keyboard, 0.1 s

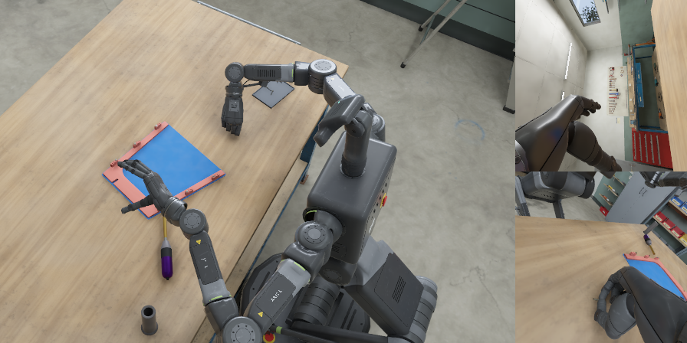R 119 1637 1369, 5 100 -4, -1 -4 -100, 0, tips 17 42 105, 19 52 107, 6 45 66, -10 42 58, -21 41 53. L -193 1305 870, -94 33 9, 8 48 -87, 96, tips 15 12 123, 21 -106 124, 4 -107 125, -13 -107 121, -27 -101 104. Base. Camera 1631, 10 80 59, 99 -12 0

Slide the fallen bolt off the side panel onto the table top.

R> d1 w2 q2
